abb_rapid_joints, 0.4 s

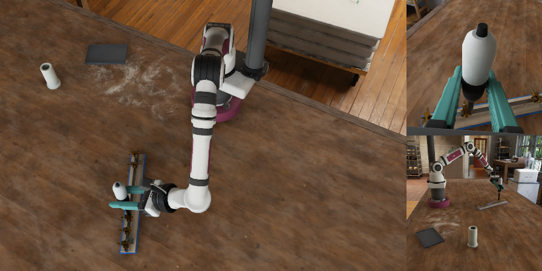R joints -22 55 83 -91 89 -70, 491 -28 898, 21 -86 -47, -97 -24 0, 30. Camera 763 382 1848, -48 -27 -84, -49 87 -1
MoveAbsJ [-22.3,54.9,82.7,-91.1,89.2,-70.0], vmax, fine, tool0;
g_MoveTo 29.7;

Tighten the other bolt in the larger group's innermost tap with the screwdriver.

MoveAbsJ [-22.3,55.1,82.8,-91.0,88.8,-69.4], vmax, fine, tool0;
g_MoveTo 0.0;
